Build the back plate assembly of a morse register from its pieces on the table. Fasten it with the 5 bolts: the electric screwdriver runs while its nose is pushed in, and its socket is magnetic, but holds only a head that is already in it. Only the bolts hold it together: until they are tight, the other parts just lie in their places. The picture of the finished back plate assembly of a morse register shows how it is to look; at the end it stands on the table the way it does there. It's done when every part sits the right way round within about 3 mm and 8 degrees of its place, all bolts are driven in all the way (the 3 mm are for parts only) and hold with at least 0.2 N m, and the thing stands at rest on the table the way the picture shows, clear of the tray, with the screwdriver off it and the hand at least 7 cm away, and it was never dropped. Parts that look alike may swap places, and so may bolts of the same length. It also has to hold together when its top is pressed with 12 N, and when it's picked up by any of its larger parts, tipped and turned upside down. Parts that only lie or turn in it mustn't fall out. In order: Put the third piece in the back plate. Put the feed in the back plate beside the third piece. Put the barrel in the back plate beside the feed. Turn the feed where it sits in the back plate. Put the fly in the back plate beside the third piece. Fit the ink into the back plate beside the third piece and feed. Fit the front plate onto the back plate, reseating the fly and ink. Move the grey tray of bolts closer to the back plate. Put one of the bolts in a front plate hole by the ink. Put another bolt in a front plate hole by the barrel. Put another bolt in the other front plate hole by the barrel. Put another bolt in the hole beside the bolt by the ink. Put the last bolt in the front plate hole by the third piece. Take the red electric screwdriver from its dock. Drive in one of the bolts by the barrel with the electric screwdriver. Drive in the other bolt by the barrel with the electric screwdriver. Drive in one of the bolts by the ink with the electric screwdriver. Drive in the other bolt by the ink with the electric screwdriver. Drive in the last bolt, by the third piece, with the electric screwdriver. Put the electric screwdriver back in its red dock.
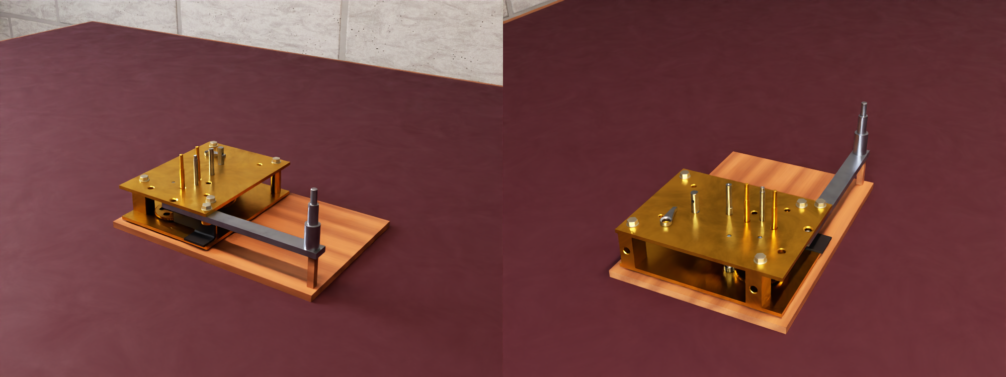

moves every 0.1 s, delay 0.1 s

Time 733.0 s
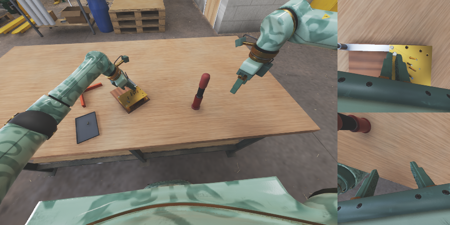C557 R568586335500600501574500567070e618526282 L447617366537589526553503415008e401573284

hold
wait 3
L500500500500500501515
L500500500500500501506
hold
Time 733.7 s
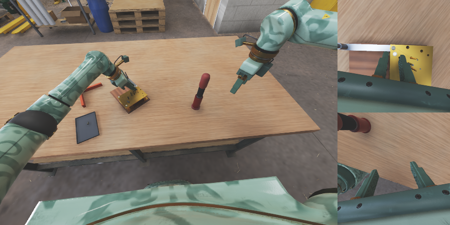C557 R568586335500600501574500567070e618526282 L447617366536590526553503415018e401573284

hold
hold
L500499499
L500498499
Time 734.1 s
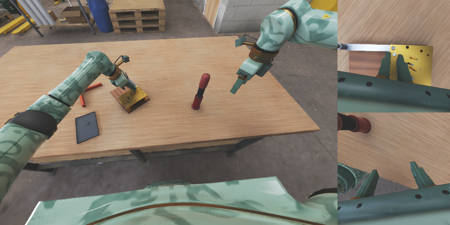C557 R568586335500600501574500567070e618526282 L447617366536590526553503415014e401573284

L499493499
L498488499500500499512
L497484498
L497483497
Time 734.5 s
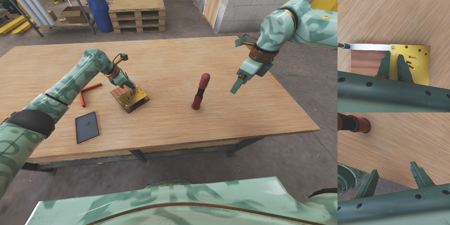C557 R568586335500600501574500567070e618526282 L446614365537589526553503415027e400572284

L498485497
L498489498
L499494499
hold
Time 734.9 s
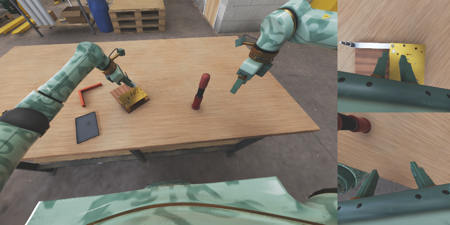C557 R568586335500600501574500567070e618526282 L445608364537589526553503415026e398570284

L500499499
hold
hold
hold
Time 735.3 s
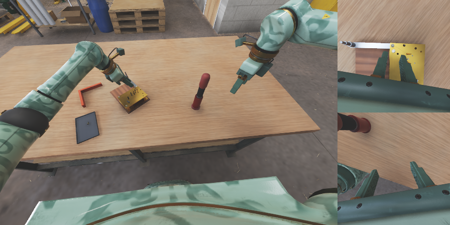C557 R568586335500600501574500567070e618526282 L445608364537589526553503415026e398570284

hold
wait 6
L498500497502502502500
L494500494504505504500
L487501487508511508500
